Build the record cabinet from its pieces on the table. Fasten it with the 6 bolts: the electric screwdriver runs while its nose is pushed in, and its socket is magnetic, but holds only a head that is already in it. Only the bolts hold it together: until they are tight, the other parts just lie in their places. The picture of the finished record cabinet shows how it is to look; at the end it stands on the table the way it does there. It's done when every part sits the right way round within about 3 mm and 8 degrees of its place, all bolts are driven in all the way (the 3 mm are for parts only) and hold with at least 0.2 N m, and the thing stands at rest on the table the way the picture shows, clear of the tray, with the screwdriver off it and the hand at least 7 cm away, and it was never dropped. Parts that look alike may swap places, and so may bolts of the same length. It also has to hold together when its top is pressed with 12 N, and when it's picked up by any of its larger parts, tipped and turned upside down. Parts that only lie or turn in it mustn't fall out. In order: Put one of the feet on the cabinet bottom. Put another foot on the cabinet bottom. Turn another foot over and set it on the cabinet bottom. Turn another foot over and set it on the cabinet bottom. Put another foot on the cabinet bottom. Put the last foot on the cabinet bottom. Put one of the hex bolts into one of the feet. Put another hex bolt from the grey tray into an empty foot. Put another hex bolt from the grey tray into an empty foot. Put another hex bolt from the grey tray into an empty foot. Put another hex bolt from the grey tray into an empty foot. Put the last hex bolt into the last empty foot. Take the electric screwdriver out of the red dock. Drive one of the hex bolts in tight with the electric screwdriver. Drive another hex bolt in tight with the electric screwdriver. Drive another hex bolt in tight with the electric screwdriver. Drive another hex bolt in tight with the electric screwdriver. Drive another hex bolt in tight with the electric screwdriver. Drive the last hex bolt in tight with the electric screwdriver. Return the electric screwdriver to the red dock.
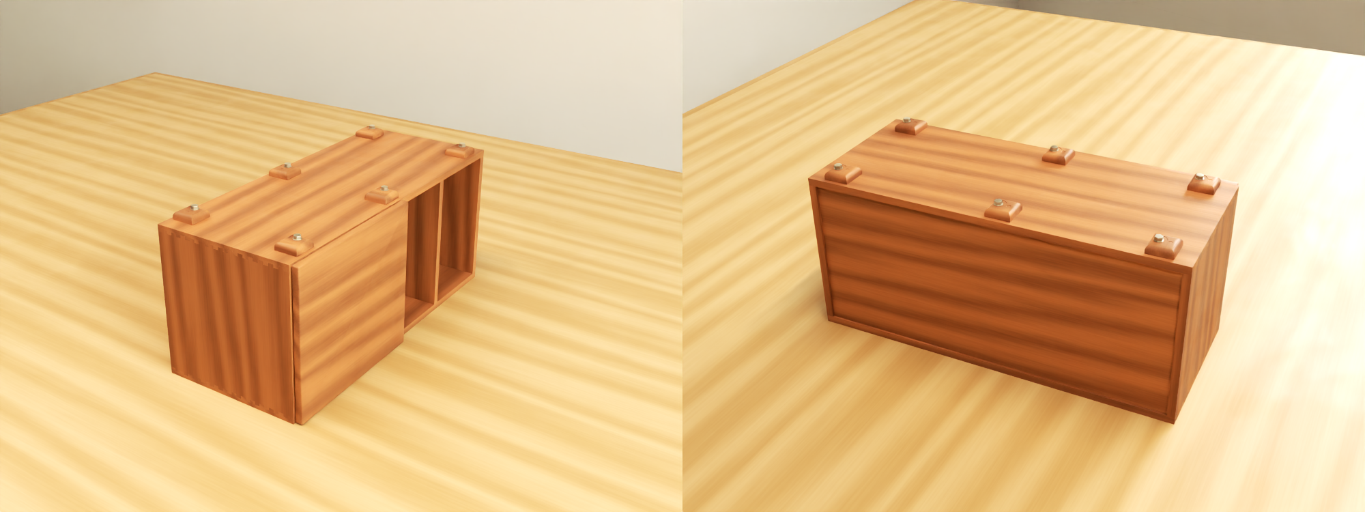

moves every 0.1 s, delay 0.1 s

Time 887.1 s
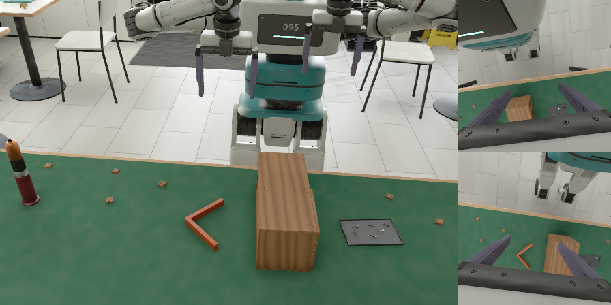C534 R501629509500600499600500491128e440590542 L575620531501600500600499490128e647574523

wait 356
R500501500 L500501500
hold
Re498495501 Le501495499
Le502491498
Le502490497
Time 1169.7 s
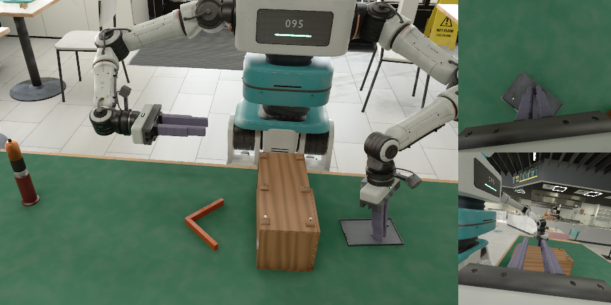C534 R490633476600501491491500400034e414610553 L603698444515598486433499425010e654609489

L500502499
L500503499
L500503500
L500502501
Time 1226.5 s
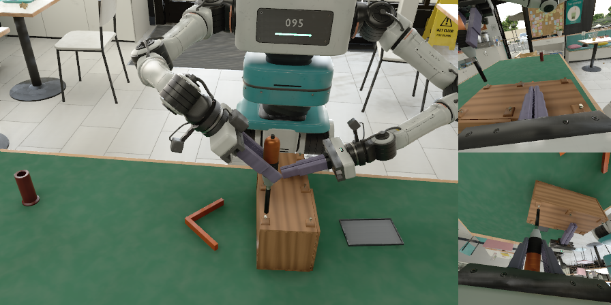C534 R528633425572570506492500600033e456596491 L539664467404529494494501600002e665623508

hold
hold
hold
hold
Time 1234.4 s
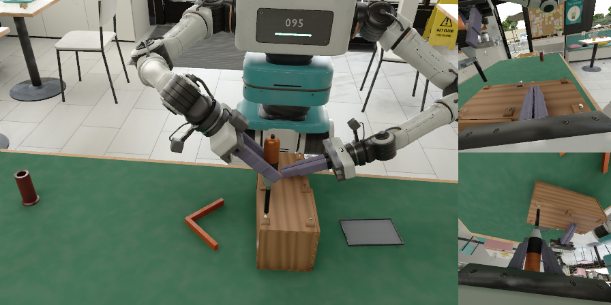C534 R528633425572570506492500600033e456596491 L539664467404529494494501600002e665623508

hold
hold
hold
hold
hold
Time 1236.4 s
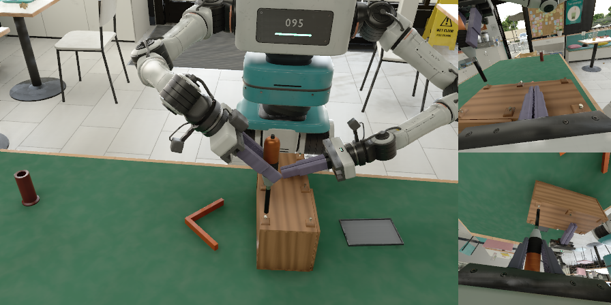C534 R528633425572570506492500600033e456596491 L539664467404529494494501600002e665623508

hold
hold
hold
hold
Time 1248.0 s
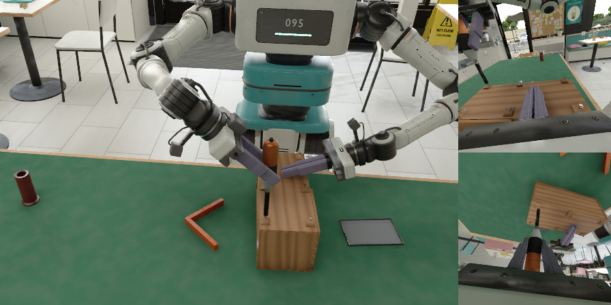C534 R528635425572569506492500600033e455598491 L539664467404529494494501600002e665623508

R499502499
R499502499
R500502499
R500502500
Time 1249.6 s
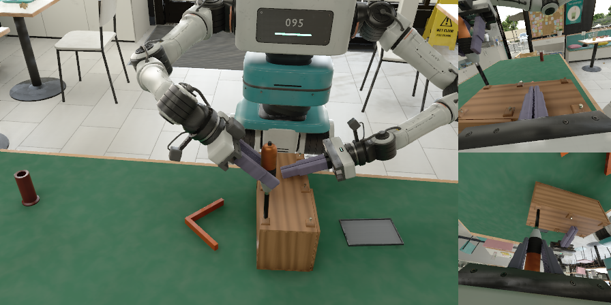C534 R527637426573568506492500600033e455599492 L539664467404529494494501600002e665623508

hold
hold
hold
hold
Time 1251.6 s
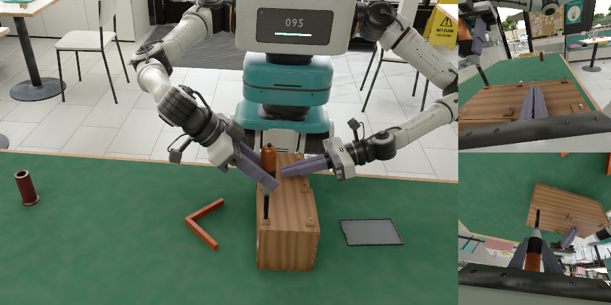C534 R527638426573568506492500600033e455600492 L539664467404529494494501600002e665623508

hold
hold
R497509499
hold
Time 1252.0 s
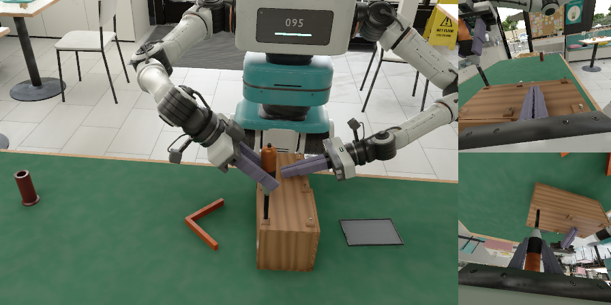C534 R527638426573568506492500600033e455600492 L539664467404529494494501600002e665623508

hold
R498509499
hold
hold
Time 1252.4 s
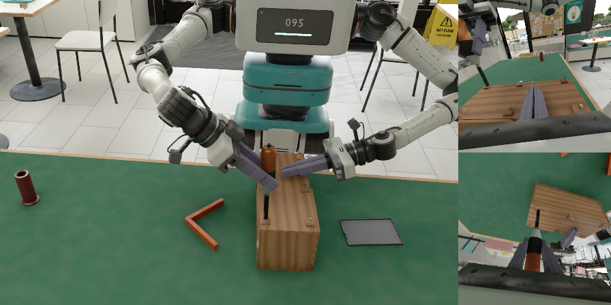C534 R527638426573568506492500600033e455600492 L539664467404529494494501600002e665623508

hold
R498509499
hold
R498509499
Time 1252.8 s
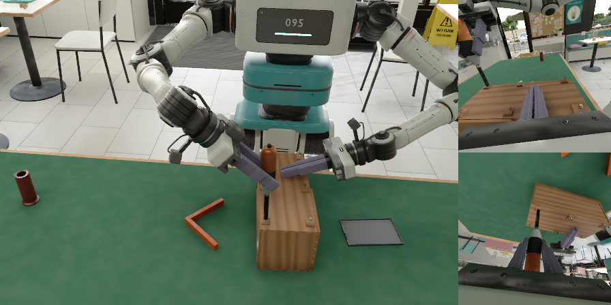C534 R527638426573568506492500600033e455600492 L539664467404529494494501600002e665623508

R497510499
hold
hold
hold
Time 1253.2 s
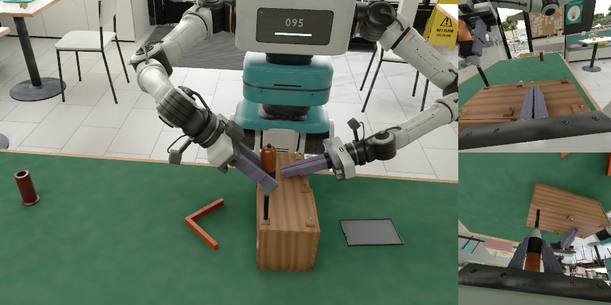C534 R527639426573568506492501600033e455600492 L539664467404529494494501600002e665623508

hold
hold
hold
hold
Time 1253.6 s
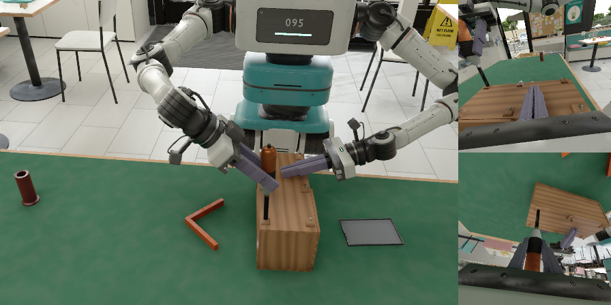C534 R527639426573568506491501600033e455600492 L539664467404529494494501600002e665623508

hold
hold
hold
hold
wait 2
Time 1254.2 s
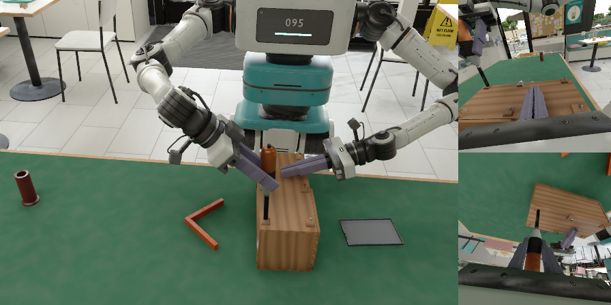C534 R527639426573568506491501600033e455600492 L539664467404529494494501600002e665623508

hold
hold
hold
hold
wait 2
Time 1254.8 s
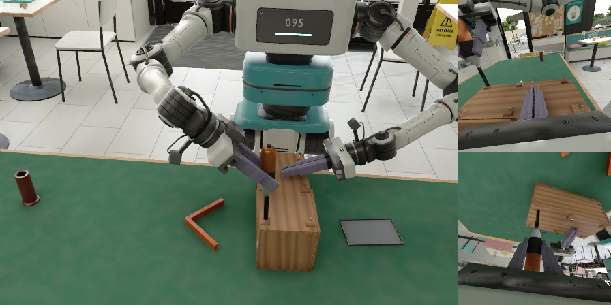C534 R527639426573568506491501600033e455600492 L539664467404529494494501600002e665623508

hold
hold
hold
hold
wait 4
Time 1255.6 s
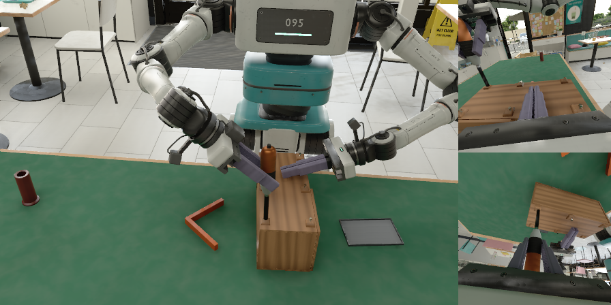C534 R527639426573568506492501600033e455600492 L539664467404529494494501600002e665623508

hold
hold
hold
hold
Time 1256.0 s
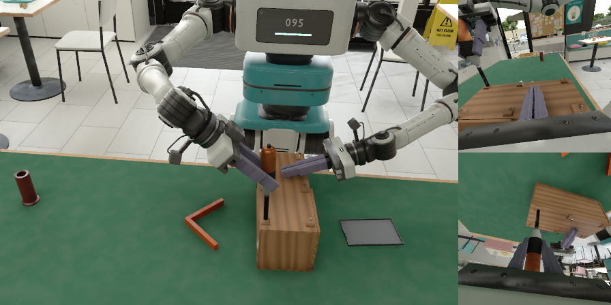C534 R527639426573568506492501600033e455600492 L539664467404529494494501600002e665623508

hold
hold
hold
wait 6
R498509499
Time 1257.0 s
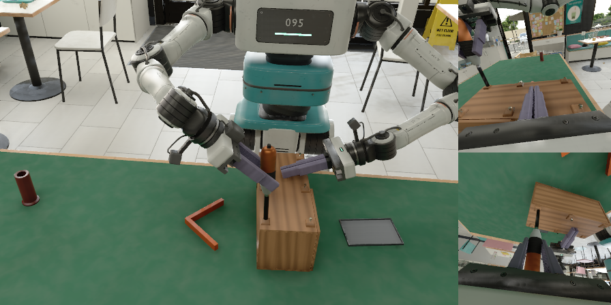C534 R527639426573568506492501600033e455600492 L539664467404529494494501600002e665623508

R499505499
R501500499
R501498499
R500497499
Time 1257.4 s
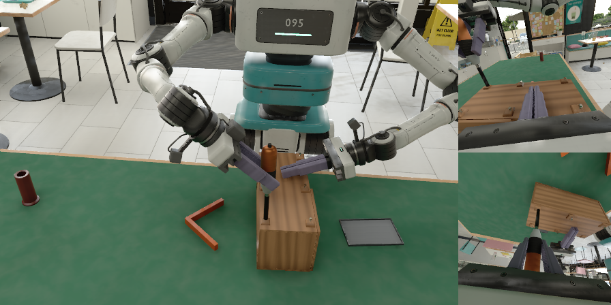C534 R527638426573568506492500600033e455600492 L539664467404529494494501600002e665623508

R500495499
R500493499
R500493499
R500495499
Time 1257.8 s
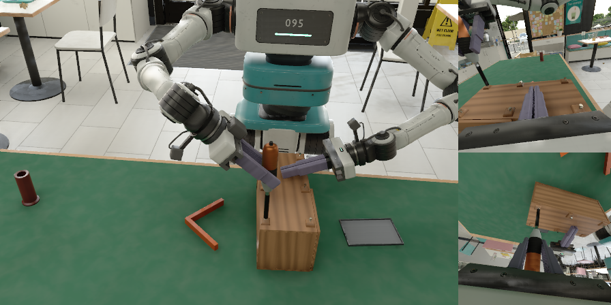C534 R528636425572569506492500600033e455598491 L539664467404529494494501600002e665623508

R500493499
R502490499
R508487499
R515485499
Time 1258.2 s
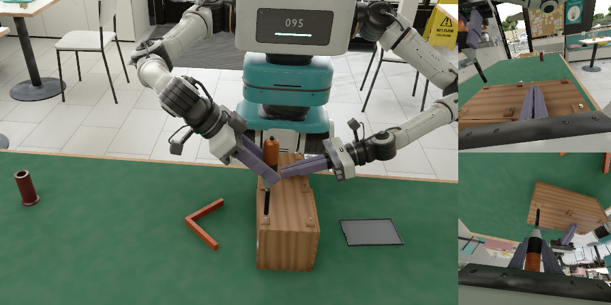C534 R528633425572569506492500600033e456597491 L539664467404529494494501600002e665623508

R525486498
R534490497
R537495496
R535500496
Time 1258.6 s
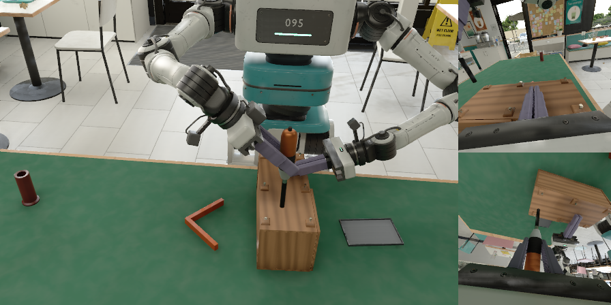C534 R538627425572569506492500600033e462594488 L539664467404529494494501600002e665623508

R528505497
R521508497
R513510498
R507510500
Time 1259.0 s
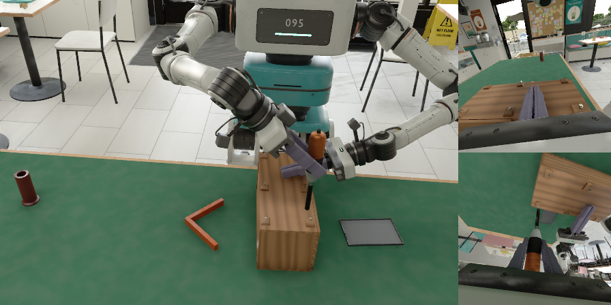C534 R551629424572569506492500600033e470593485 L539664467404529494494501600002e665623508

R502508500
R500506500
R500504500
hold
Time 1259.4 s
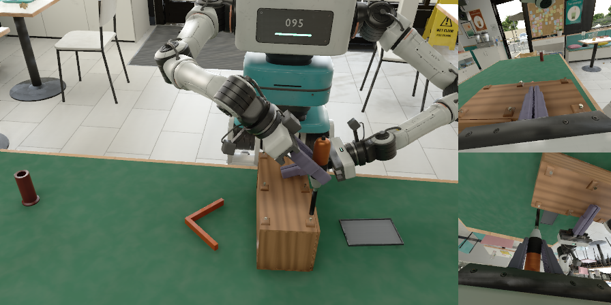C534 R553633424572569506492500600033e471595485 L539664467404529494494501600002e665623508

hold
hold
hold
hold
hold
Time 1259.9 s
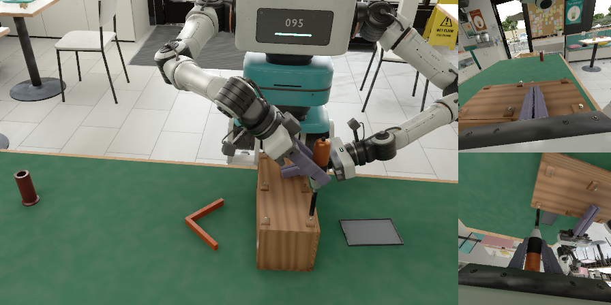C534 R553633424572569506492500600033e471596485 L539664467404529494494501600002e665623508

hold
hold
hold
hold
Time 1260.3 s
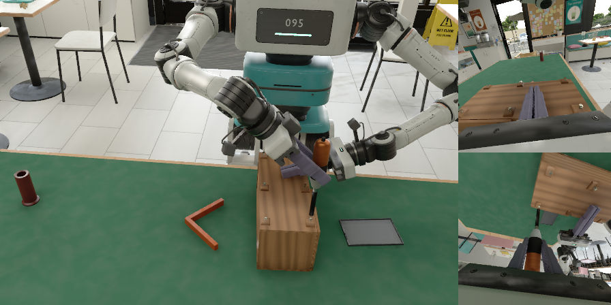C534 R553633424572569506492500600033e471596485 L539664467404529494494501600002e665623508

hold
hold
hold
hold
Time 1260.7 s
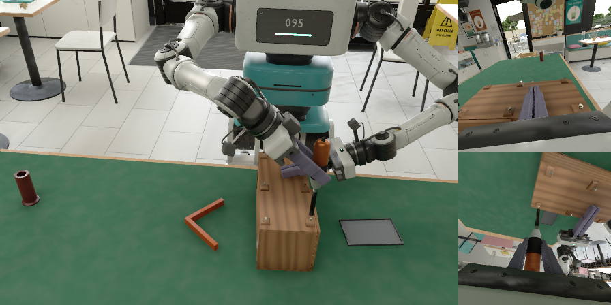C534 R553633424572569506492500600033e471596485 L539664467404529494494501600002e665623508

hold
hold
hold
hold
